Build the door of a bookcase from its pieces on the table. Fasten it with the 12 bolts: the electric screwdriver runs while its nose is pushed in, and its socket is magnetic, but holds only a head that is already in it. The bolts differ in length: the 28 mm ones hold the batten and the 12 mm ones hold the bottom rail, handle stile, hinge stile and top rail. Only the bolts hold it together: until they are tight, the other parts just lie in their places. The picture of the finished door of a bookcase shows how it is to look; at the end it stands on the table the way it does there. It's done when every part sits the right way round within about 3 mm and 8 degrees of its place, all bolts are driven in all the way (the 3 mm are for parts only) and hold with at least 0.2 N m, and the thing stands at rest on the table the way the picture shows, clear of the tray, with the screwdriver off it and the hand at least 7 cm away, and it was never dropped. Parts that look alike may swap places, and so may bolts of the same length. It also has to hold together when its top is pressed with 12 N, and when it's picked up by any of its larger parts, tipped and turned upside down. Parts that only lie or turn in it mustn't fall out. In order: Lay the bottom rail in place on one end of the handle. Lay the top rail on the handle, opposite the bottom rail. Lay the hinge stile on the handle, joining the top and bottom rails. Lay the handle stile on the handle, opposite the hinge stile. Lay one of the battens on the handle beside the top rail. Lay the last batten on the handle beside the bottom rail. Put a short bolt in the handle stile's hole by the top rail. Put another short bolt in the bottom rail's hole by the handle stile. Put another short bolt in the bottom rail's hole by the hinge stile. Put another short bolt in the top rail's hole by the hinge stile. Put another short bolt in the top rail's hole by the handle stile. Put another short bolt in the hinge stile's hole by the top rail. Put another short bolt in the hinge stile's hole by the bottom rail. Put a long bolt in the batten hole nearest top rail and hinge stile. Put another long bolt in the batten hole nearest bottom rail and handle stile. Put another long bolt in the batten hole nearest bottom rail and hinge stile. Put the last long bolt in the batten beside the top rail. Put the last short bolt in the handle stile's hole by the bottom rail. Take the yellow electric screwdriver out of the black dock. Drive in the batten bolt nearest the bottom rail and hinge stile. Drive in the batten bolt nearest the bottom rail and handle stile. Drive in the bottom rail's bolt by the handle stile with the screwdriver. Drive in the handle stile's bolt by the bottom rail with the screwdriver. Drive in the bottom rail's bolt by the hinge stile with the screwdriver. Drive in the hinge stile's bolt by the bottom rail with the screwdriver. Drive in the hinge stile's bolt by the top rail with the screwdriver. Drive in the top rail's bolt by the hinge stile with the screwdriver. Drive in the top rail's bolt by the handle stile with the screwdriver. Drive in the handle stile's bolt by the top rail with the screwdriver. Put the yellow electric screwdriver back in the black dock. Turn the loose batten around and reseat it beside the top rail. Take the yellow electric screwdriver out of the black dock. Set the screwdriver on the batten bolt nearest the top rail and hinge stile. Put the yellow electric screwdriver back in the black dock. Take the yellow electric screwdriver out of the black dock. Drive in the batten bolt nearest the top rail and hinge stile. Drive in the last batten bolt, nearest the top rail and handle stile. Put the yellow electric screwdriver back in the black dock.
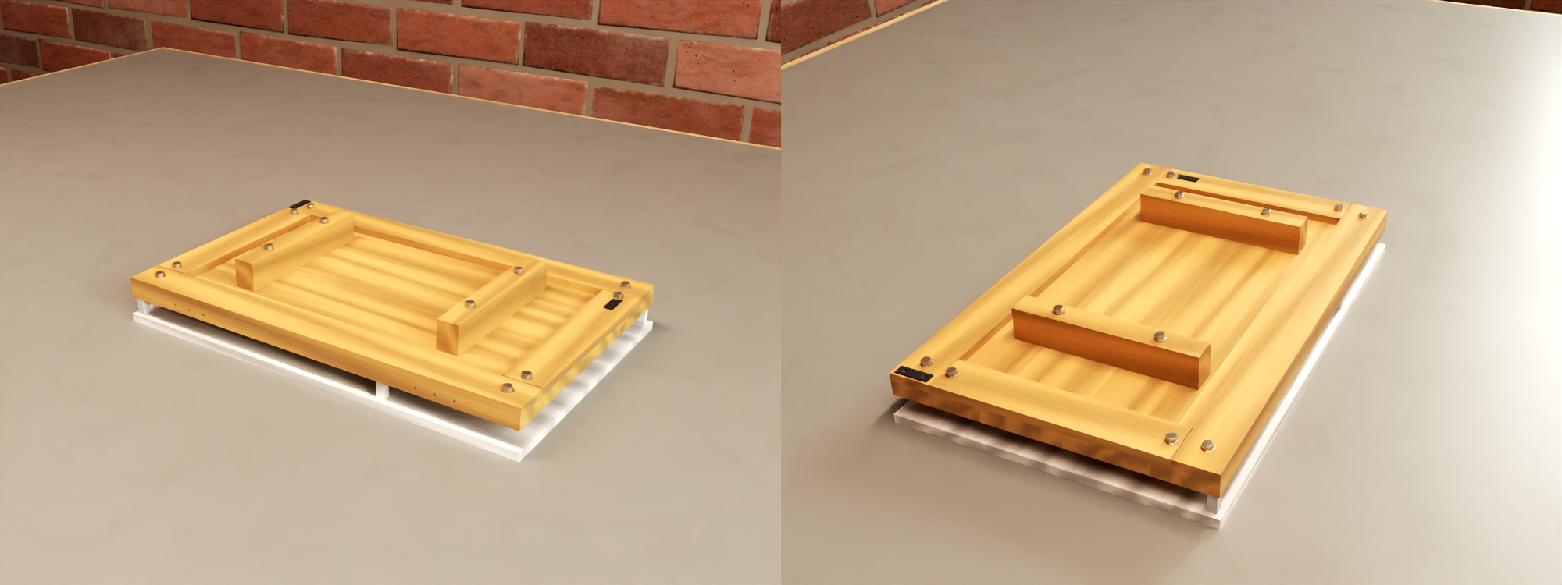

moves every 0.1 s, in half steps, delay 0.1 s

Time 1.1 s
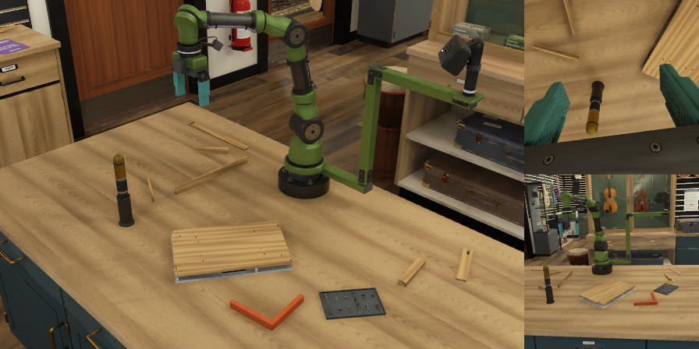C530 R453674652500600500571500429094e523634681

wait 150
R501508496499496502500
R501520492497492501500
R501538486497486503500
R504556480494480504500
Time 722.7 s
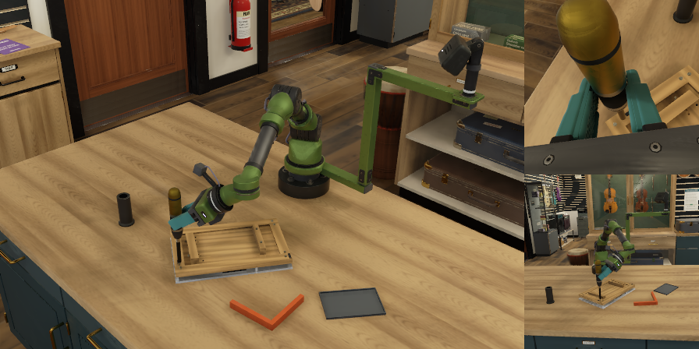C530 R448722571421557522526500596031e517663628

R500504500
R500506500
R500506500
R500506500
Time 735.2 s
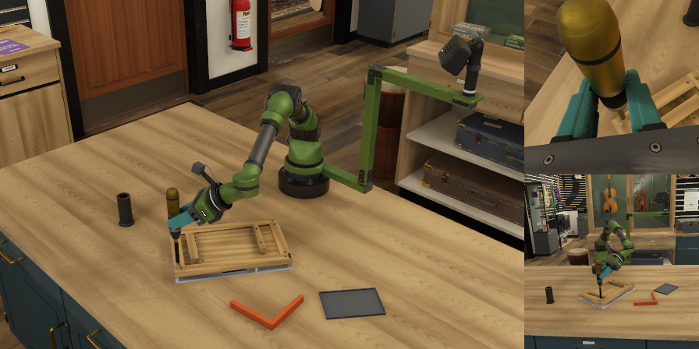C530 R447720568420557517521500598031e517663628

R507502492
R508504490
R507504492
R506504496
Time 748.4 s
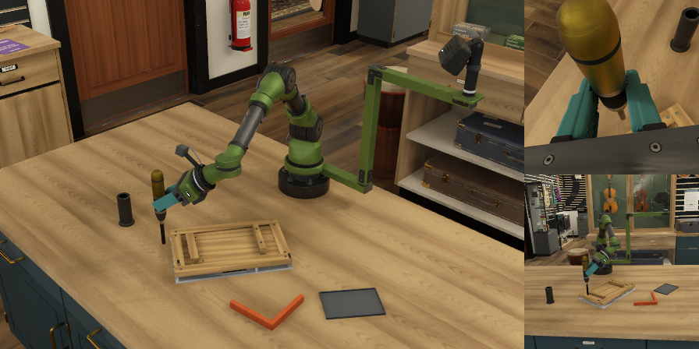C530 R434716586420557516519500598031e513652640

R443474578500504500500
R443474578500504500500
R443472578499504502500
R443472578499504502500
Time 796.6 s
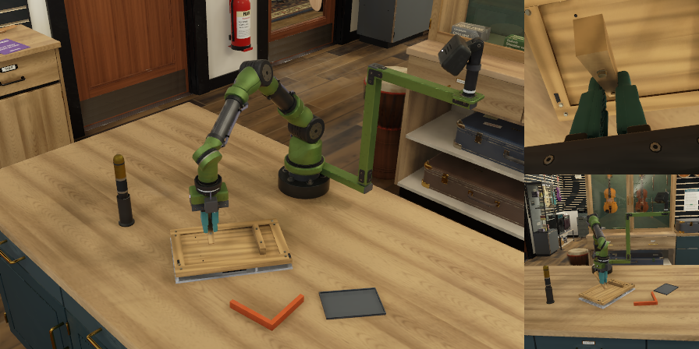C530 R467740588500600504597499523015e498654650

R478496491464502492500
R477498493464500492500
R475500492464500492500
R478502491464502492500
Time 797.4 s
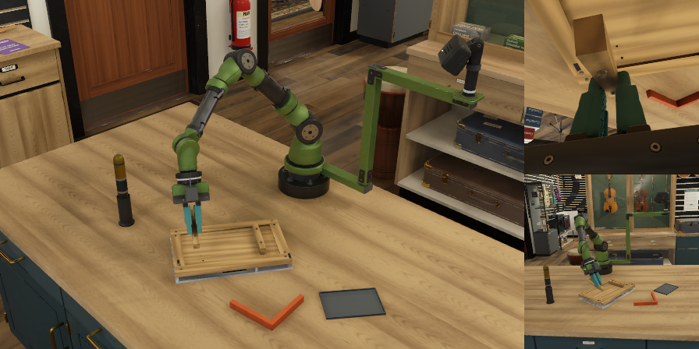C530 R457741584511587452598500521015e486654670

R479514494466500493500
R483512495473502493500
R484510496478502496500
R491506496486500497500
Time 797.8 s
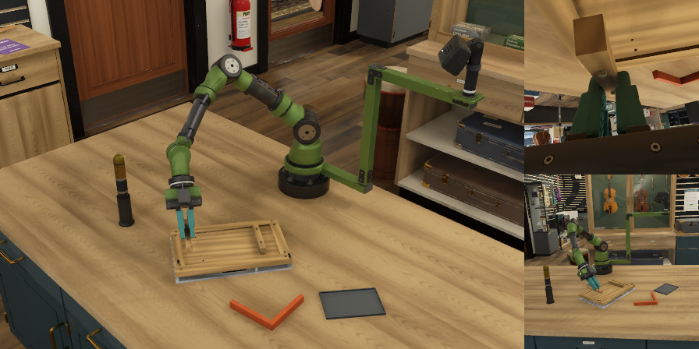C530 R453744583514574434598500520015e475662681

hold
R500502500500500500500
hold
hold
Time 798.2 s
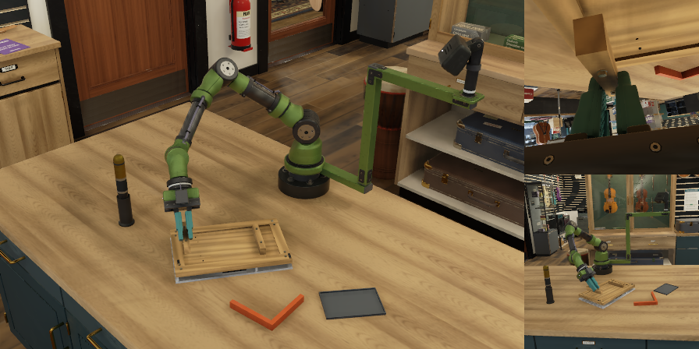C530 R452745583515571431598500521015e472666684

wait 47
R502500501
R507502503
R516506504
R526512506
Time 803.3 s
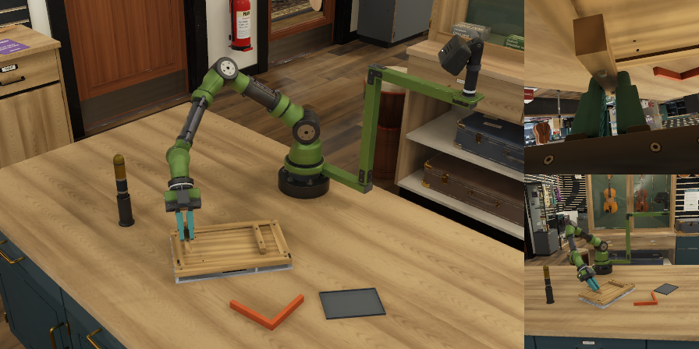C530 R453745583515571431598500521015e473666684

R532518506
R530520506
R525518503
R514516503
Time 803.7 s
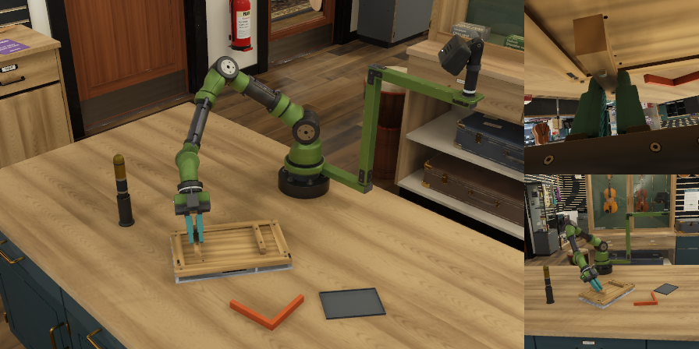C530 R459749584515571431598500520015e473666685

R506514502
R500512500
R500510500
hold
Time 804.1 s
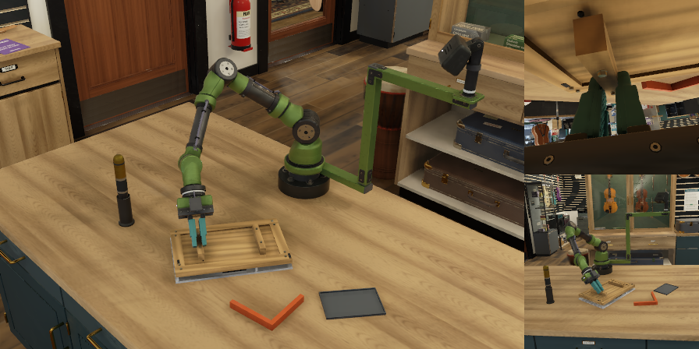C530 R460752585515571431598500521015e472667685

R500502500
hold
hold
hold
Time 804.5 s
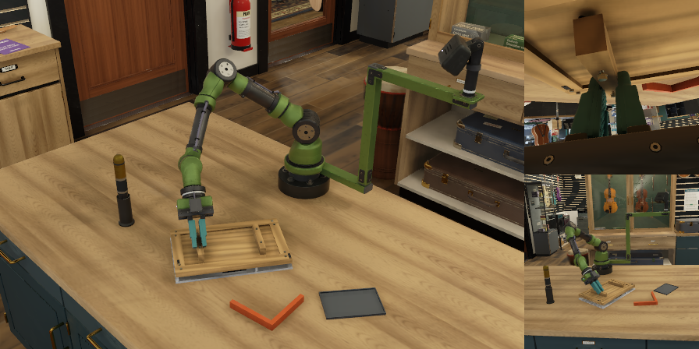C530 R460752585515571431598500521015e471667685

hold
hold
hold
R500502500
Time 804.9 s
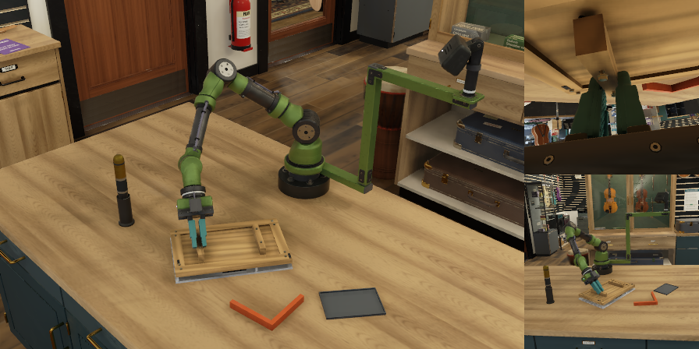C530 R460752585515571431598500521015e471667685

R500504500
R500504500
R500504500
R500506500
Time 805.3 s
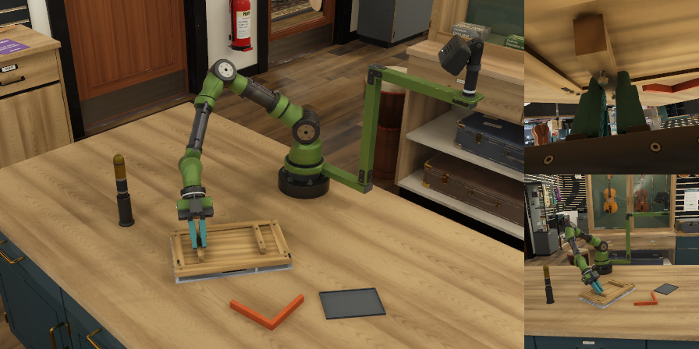C530 R460753585515571431598500521015e471668685

hold
hold
hold
hold
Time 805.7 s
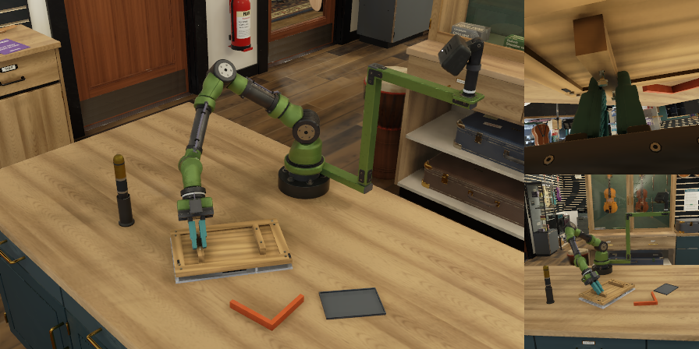C530 R460753585515571431598500520015e471668685

hold
hold
hold
hold
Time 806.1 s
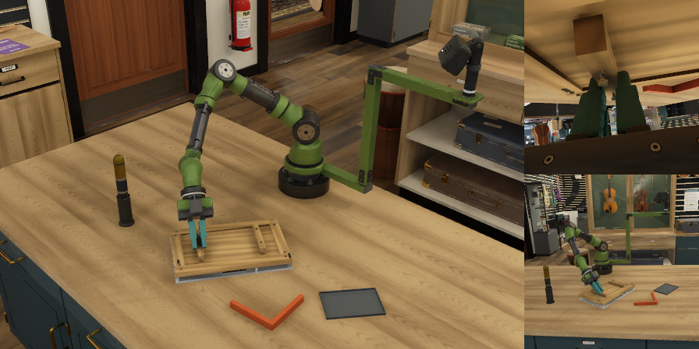C530 R460753585515571431598500520015e471668685

hold
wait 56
R500504500500500500514
R500504500500500500509
hold
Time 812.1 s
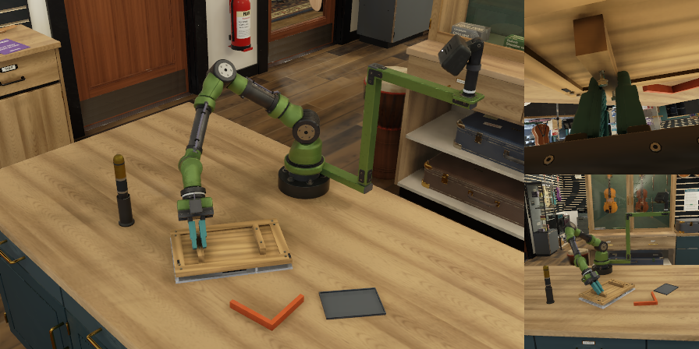C530 R460753585515571431598500520015e471668685

hold
hold
hold
R500496500
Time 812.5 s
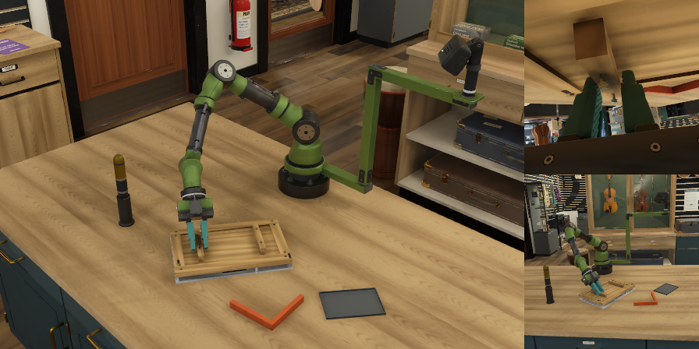C530 R460754585515571431598500520024e471668685

R500490500
R500482500
R500472500
R497464503504498501504
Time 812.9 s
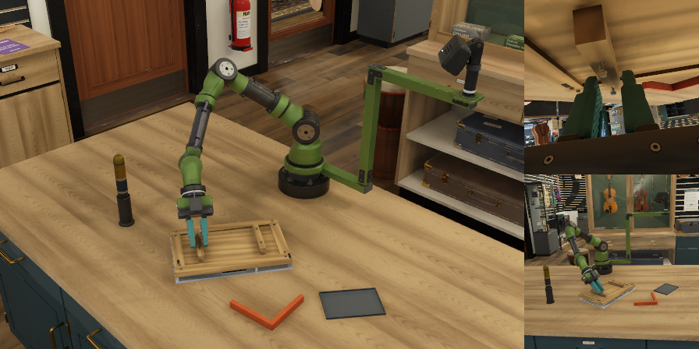C530 R460751585515571431598500520024e472667685

R491462507510498502500
R484466513517494505512
R480472518526490506500
R473478524529490507520
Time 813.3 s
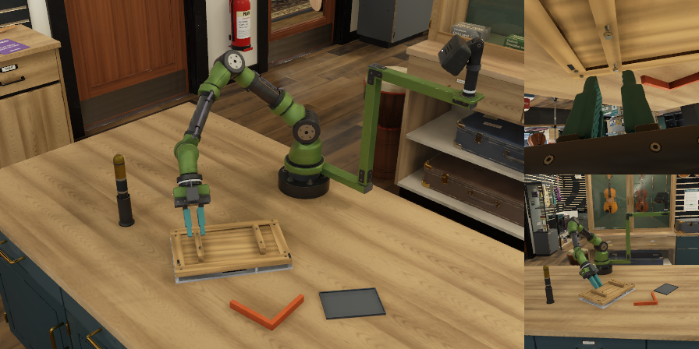C530 R458743587515577438597500524031e477660683

R470480527533490509500
R467480528534488512508
R465478527534488512500
R465480529534488512508
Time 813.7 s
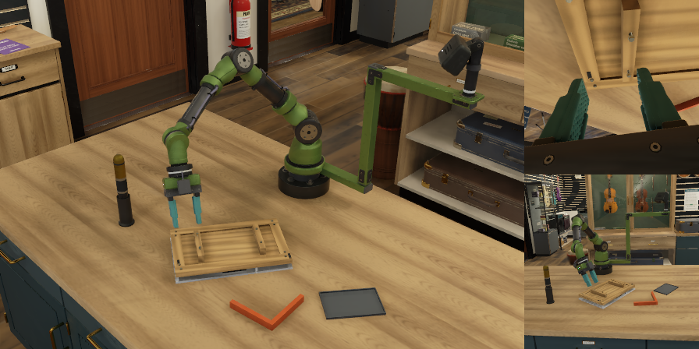C530 R451739592513591460595500532052e483655675

R465478527533488513500
R465478527535488514508
R465478527535488514500
R465478527533488515508
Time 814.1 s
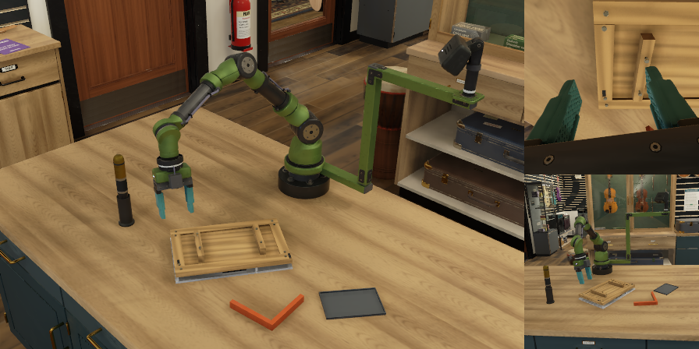C530 R444734598506599486592500540068e486655666

R465478529533488515500
R463478528532488517508
R463476528532488517500
R465474529531488519506
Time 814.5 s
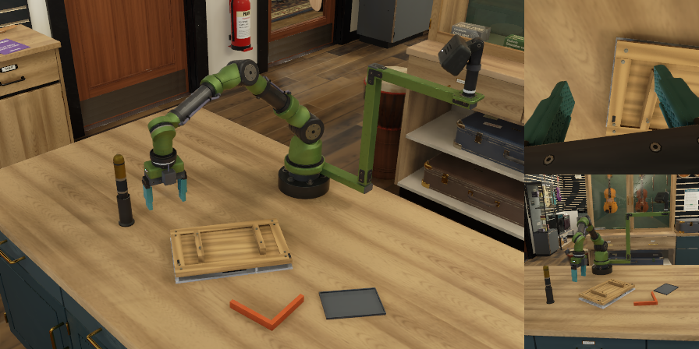C530 R436729605495599510587500548084e487657659

R465474529531488519500
R463474528531490519503
R462472526530490521500
R462472526530488523500
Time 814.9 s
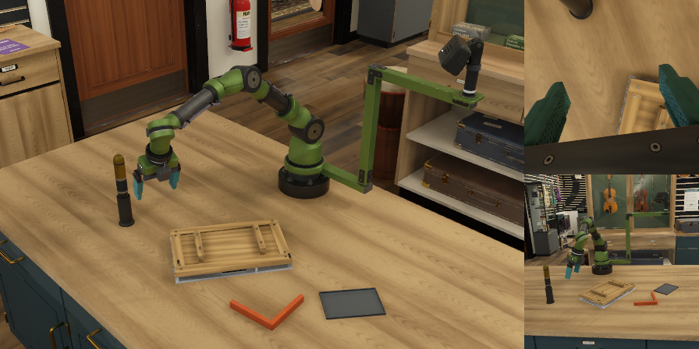C530 R428723611480593531583500555093e490659652

R462472526530488523500
R460472525528488522500
R460470525528488522500
R462470524528488522500
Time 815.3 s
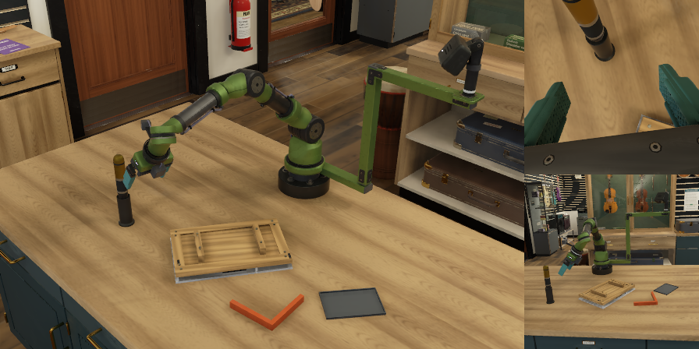C530 R420717616462579547578500563093e492660648

R463470522527488524500
R467474519523490522500
R474478516519492518500
R482484512513494512500
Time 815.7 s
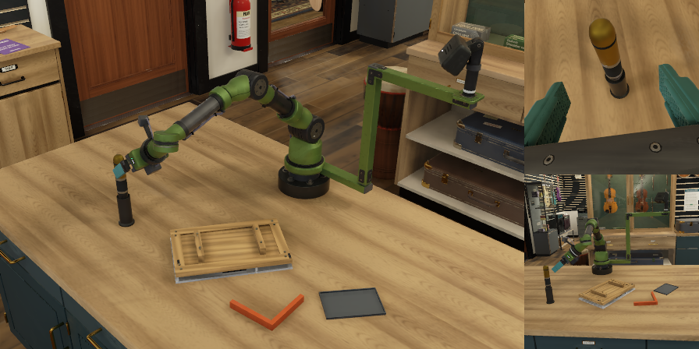C530 R412711621446562557572500569093e494660645

R491492505507496505500
R497498501
hold
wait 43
R500504500
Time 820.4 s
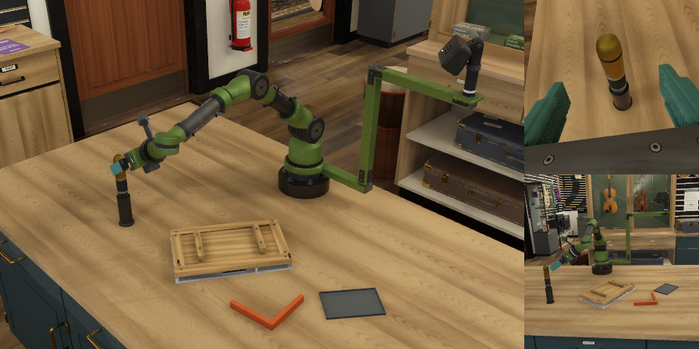C530 R410709622443558558571499571093e495660645

R499512502
R497526503500500500487
R493542506e486510503
R490556509500500500472
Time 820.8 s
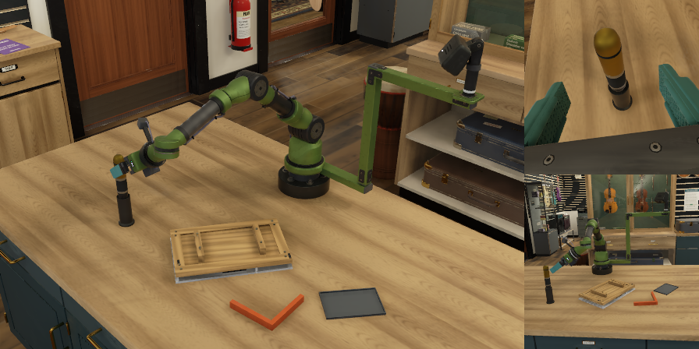C530 R410713622442558558571500571093e494660645

R486566514
R482566519500500500472
R477556525
R474540528500500500494
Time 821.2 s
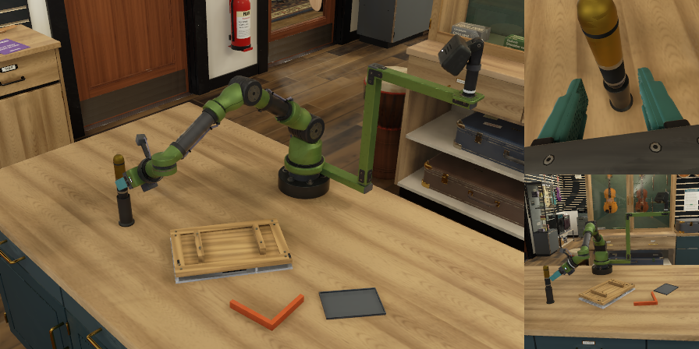C530 R407727626443557558571499570053e490664645

R474524528
R475514525
R482506519
R488500513
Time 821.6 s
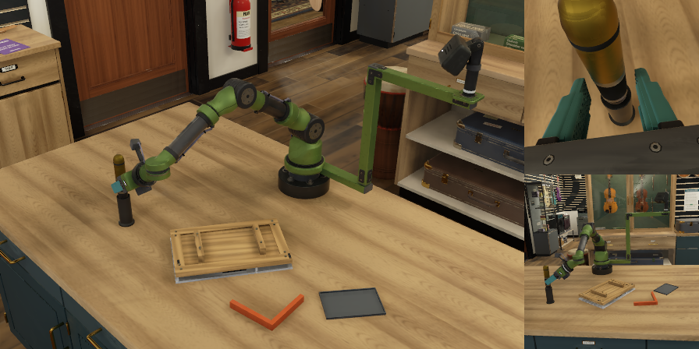C530 R401732631443557558571499570047e486667646

hold
R497500501500500500503
R500500500500500500460
R500500500500500500460
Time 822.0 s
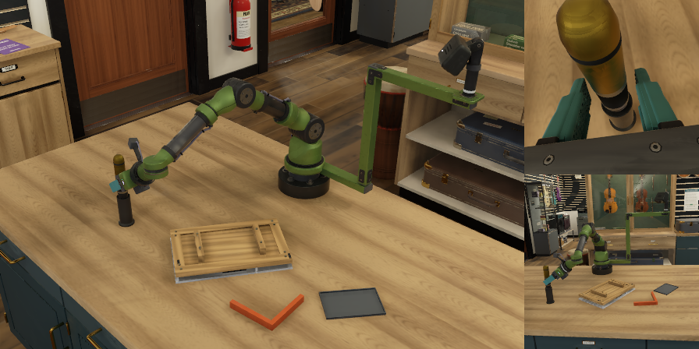C530 R400732633443557558571499570049e485667647

R500500500500500500460
R500500500500500500460
R500500500500500500460
R500500500500500500468
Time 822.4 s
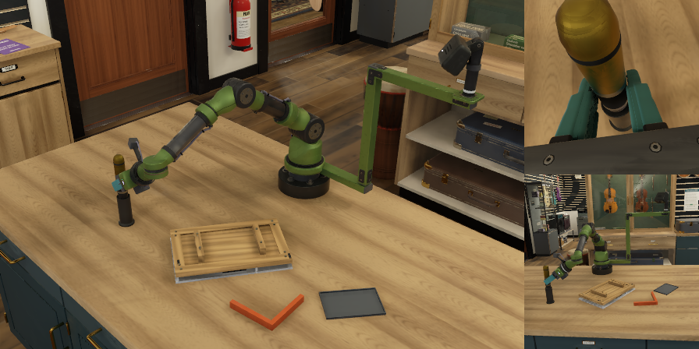C530 R400732633443557558571499570032e485667647

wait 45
R500498500
R500490500
R500480500
R501464498
R503450499
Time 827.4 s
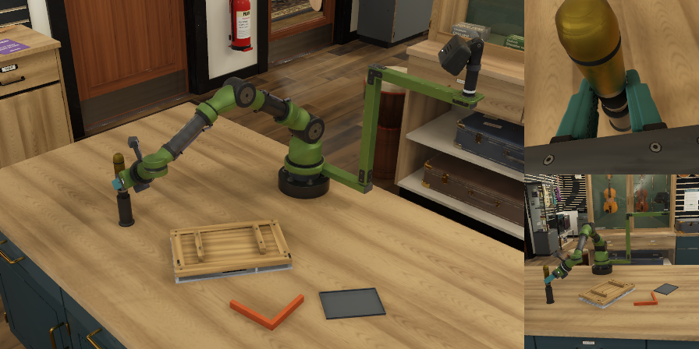C530 R400730633443558558571499570031e486666647

R503438499e510478513
R500432500
R500434500
R500440500
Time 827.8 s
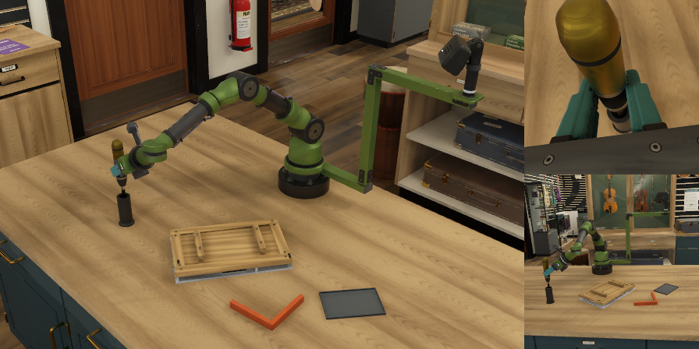C530 R400718633443558558571499570031e488662649

R500452500
R499462497
R501476498
R507484494499498502500
